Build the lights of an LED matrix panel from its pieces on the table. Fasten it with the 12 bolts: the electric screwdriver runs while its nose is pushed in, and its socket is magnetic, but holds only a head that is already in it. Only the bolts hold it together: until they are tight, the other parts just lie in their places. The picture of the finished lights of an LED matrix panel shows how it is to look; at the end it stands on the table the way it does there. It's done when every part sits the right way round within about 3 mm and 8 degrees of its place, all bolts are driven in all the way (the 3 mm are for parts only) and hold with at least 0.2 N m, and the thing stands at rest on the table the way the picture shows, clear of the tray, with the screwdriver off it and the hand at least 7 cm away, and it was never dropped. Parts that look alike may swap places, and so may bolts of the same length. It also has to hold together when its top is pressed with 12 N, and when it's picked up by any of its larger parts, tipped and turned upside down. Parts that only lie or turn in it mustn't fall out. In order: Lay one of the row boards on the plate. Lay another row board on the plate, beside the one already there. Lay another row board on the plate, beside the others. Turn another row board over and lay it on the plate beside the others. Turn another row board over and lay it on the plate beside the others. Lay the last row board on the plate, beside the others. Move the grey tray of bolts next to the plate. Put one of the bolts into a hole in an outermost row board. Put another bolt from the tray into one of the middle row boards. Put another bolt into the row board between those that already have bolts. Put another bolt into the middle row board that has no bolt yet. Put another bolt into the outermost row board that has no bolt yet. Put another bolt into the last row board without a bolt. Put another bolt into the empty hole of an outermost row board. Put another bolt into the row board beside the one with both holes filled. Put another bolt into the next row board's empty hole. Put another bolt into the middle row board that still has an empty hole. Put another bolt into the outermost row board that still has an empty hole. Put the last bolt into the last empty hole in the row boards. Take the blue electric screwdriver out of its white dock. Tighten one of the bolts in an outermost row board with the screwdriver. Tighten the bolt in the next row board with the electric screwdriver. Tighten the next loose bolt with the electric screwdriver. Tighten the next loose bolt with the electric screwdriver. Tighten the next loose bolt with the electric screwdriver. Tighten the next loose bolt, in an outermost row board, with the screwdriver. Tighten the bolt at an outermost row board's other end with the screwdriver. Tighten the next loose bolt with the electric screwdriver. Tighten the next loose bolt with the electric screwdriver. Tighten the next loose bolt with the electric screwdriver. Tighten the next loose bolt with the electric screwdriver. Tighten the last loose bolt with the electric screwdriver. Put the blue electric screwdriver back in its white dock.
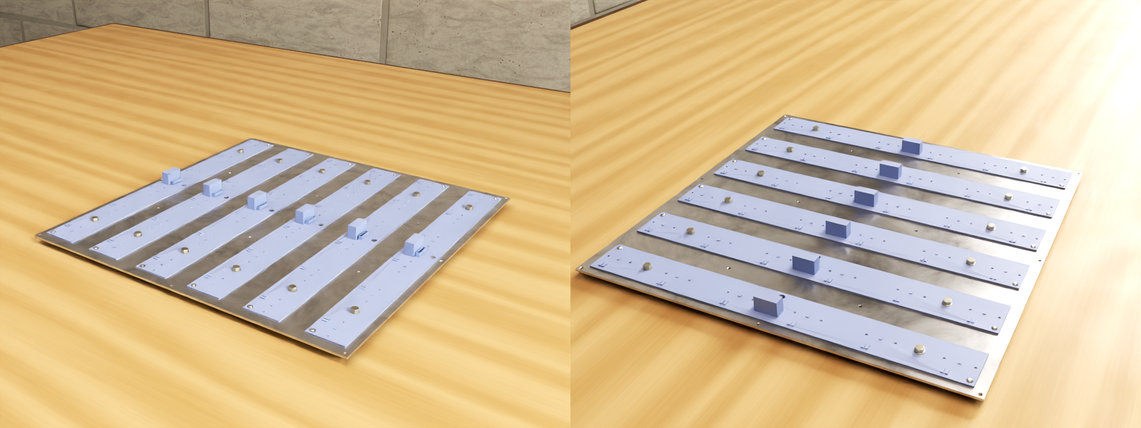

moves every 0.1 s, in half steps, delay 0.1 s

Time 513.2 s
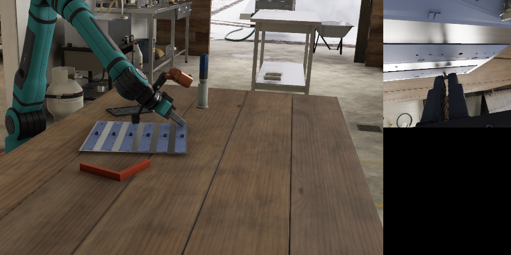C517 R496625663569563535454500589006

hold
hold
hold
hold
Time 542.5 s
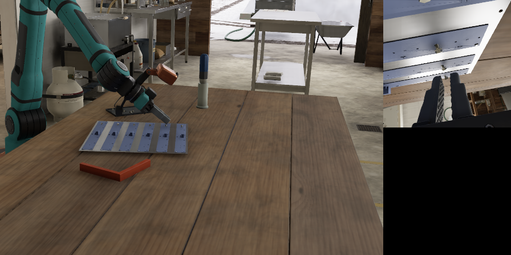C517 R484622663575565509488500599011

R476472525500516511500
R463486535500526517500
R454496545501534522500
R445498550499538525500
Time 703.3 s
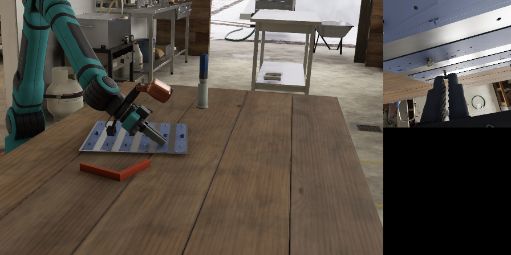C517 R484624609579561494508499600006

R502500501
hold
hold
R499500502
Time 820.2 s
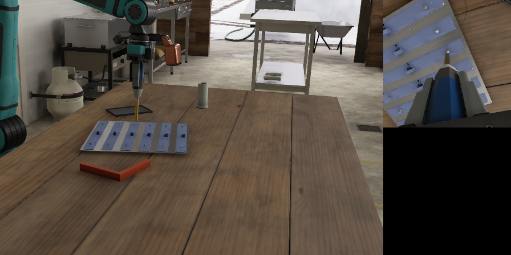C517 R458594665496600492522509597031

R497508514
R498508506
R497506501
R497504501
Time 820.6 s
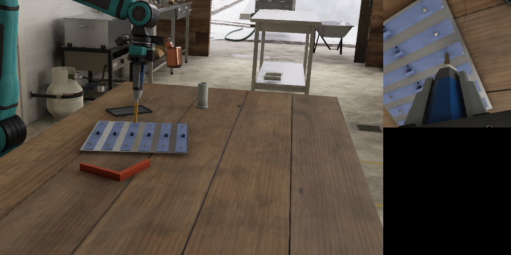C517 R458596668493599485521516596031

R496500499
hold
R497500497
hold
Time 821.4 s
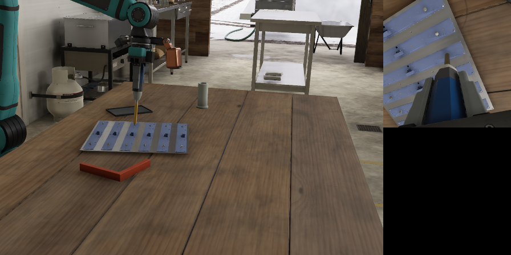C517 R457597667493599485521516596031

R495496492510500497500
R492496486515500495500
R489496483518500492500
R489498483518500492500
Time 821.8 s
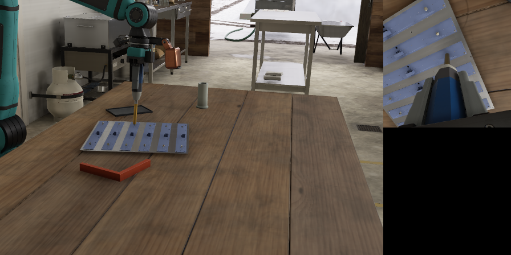C517 R457597666495599489522512597031

R489498483518500492500
R492498486515500495500
hold
hold
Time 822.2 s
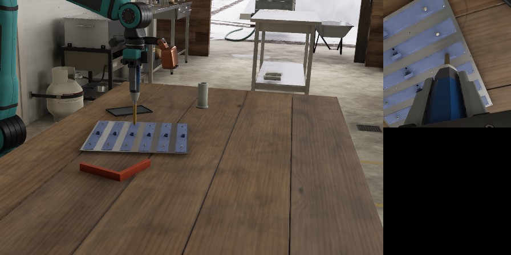C517 R456596663499600499522501598031

hold
hold
hold
hold
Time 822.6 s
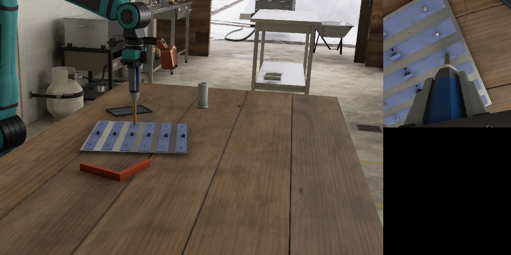C517 R455596662500600501522499598031

hold
hold
hold
hold
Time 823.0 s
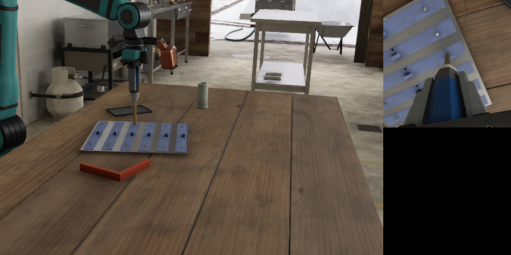C517 R455596662500600501522499598031

hold
R497502503
R497504503
R496506500
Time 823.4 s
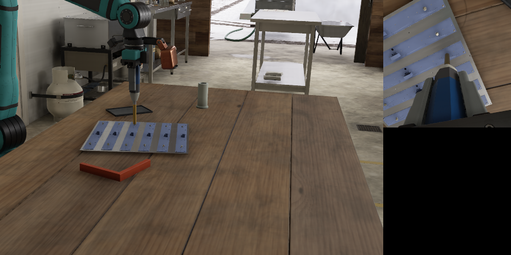C517 R455596662500600501522499598031

R496506500
R496506500
R495506502
R497506503
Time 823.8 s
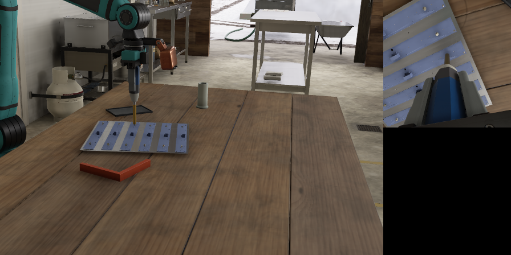C517 R455597662500600501522499598031

R499504504
R499502502
R500502500
hold
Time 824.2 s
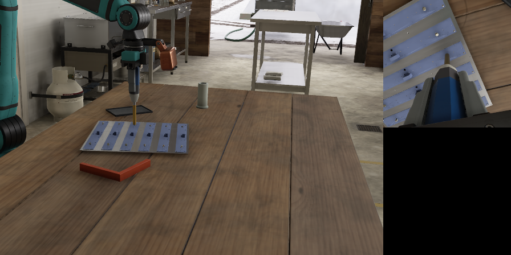C517 R455597662500600501522499598031

R497500501
R497498503
R497494503
hold
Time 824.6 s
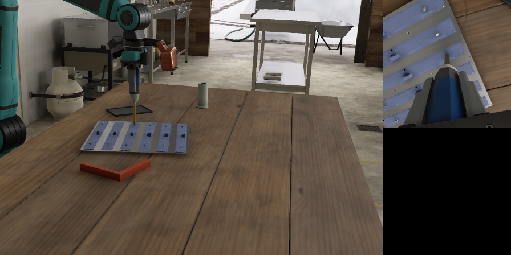C517 R455597662500600501522499598031

R497494501
hold
hold
hold
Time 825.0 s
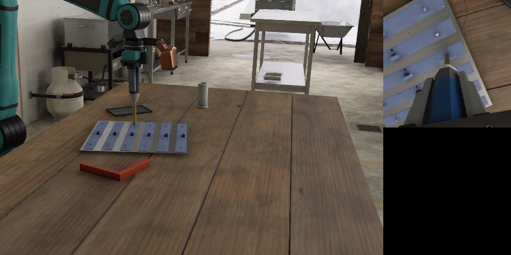C517 R455597662500600501522499598031

hold
hold
hold
hold
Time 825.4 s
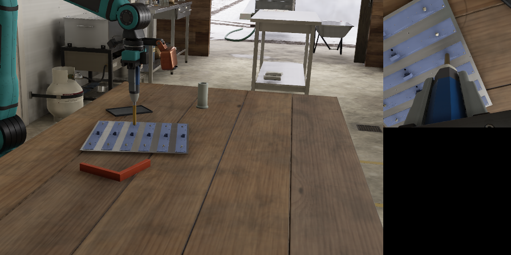C517 R455597662500600501522499598031

hold
hold
hold
hold
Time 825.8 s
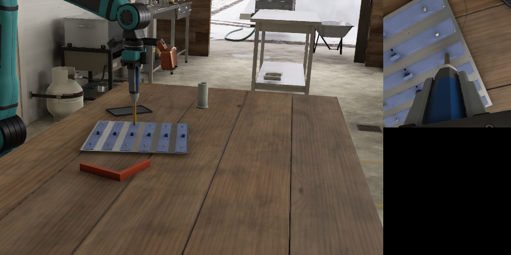C517 R455597662500600501522499598031

hold
hold
hold
hold
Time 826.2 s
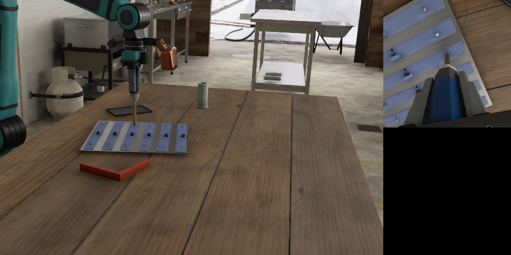C517 R455597662500600501522499598031

hold
hold
hold
hold
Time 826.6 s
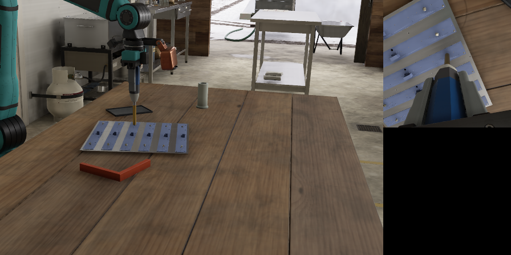C517 R455597662500600501522499598031

hold
hold
hold
hold
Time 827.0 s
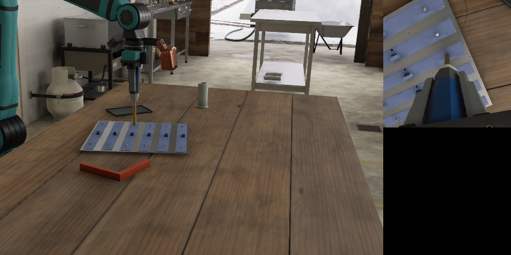C517 R455597662500600501522499598031

hold
hold
hold
hold
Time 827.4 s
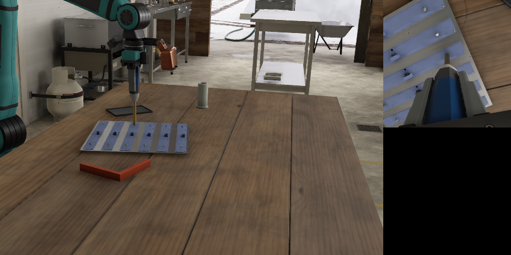C517 R455597662500600501522499598031

hold
hold
hold
hold
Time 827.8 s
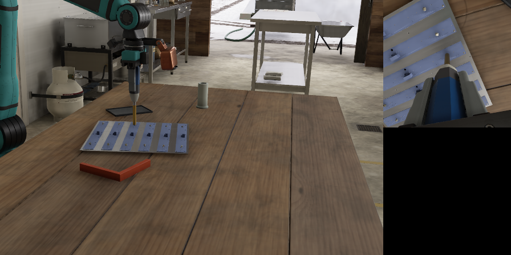C517 R455597662500600501522499598031

hold
hold
hold
hold
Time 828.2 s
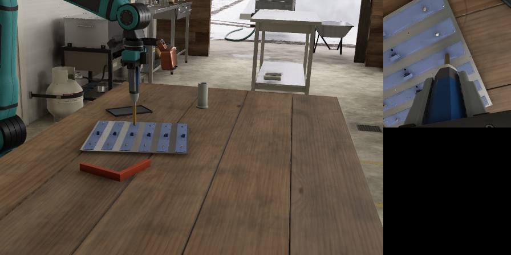C517 R455597662500600501522499598031

hold
hold
hold
hold
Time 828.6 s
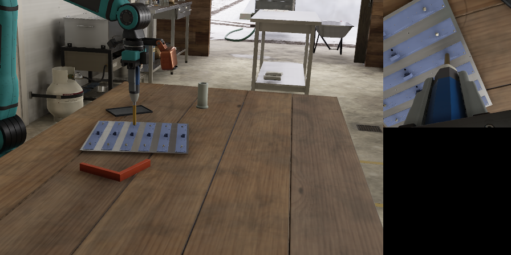C517 R455597662500600501522499598031

hold
hold
hold
hold
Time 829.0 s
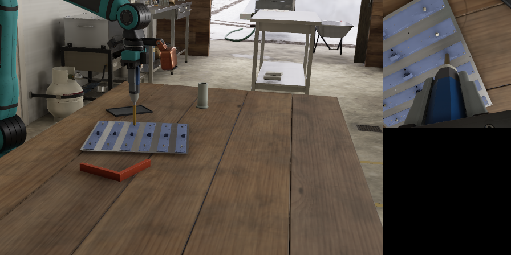C517 R455597662500600501522499598031

hold
hold
hold
hold
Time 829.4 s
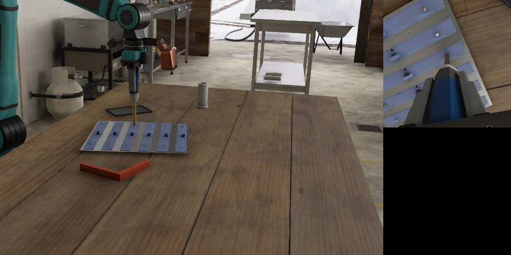C517 R455597662500600501522499598031

hold
R497498501
R497500501
R498502499
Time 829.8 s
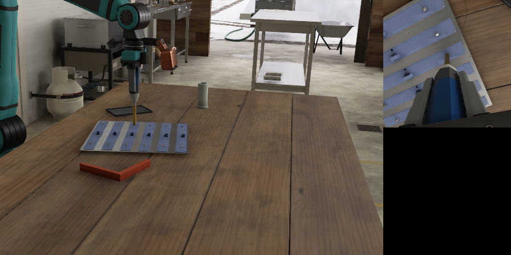C517 R455597662500600501522499598031

R497504501
hold
hold
R497502503
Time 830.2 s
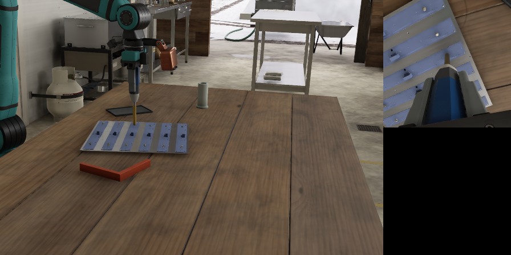C517 R455597662500600501522499598031

hold
R497504501
hold
R497506501
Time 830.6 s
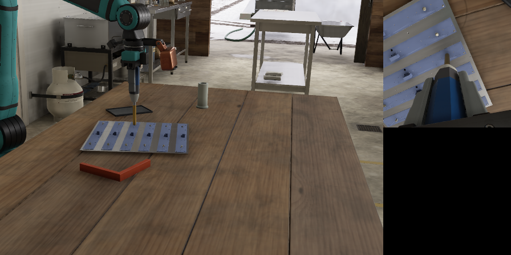C517 R455597662500600501522499598031

hold
R497506503
hold
R497506501
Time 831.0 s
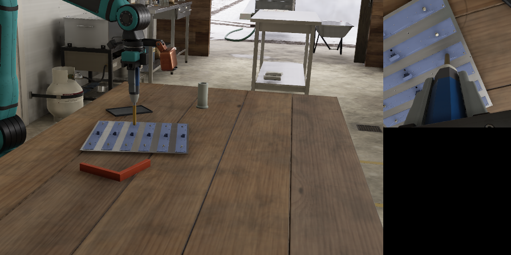C517 R455598662500600501522499598031

R497506501
hold
R497506501
R497508501
